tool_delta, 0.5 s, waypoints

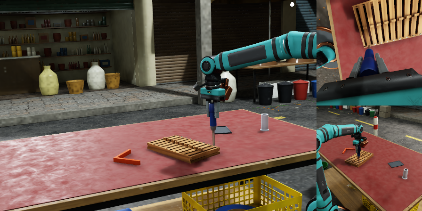R 230 353 1580, -1 100 -1, -62 0 78, 35. Base. Camera 532, -1 19 98, 100 5 0

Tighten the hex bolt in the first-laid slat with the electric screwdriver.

R500500504500500500490 B500500500
